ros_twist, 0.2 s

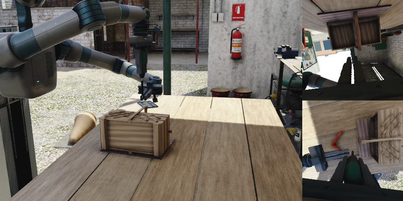R 575 122 1077, 0 0 -100, -34 -94 0, 32. L 574 153 935, -1 -100 -8, 100 -1 0, 7. Base. Camera 962 -1292 1329, -23 94 -26, 97 23 -2

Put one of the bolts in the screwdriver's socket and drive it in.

right_twist: {linear: {x: 0.075, y: -0.135, z: 0.002}, angular: {x: 0.00, y: 0.00, z: 0.00}}
right_gripper: {position: 0.023}
left_twist: {linear: {x: -0.037, y: 0.142, z: -0.036}, angular: {x: 0.44, y: -0.28, z: -0.04}}
left_gripper: {position: 0.009}
cmd_vel: {linear: {x: 0.000, y: 0.000}, angular: {z: 0.00}}
